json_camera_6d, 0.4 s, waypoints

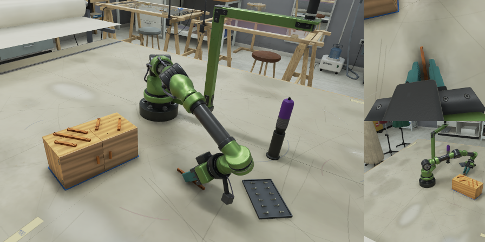R 27 166 847, -53 32 79, 73 -31 61, 23. Camera 1348, 6 -86 -51
{"arm": {"position": [0.027, 0.166, 0.847], "rotation": [-0.437, -0.897, 0.070, 0.730, -0.308, 0.611], "gripper": 0.023}}

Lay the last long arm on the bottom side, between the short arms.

{"arm": {"position": [0.026, 0.168, 0.847], "rotation": [-0.444, -0.893, 0.071, 0.727, -0.313, 0.611], "gripper": 0.012}}
